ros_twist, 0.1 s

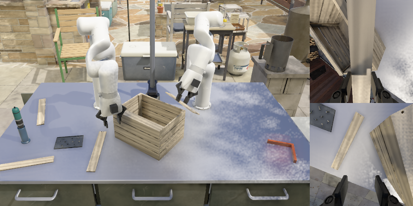R 519 -194 202, 0 1 -100, -46 89 1, 58. L 385 159 251, 33 -41 -85, -24 83 -50, 41. Camera 1581 5 976, -85 1 -53, 1 100 0

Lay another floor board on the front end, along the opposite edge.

right_twist: {linear: {x: 0.063, y: -0.157, z: -0.156}, angular: {x: -0.04, y: 0.00, z: -0.62}}
right_gripper: {position: 0.058}
left_twist: {linear: {x: -0.095, y: -0.195, z: -0.007}, angular: {x: 0.47, y: 0.83, z: 0.84}}
left_gripper: {position: 0.033}
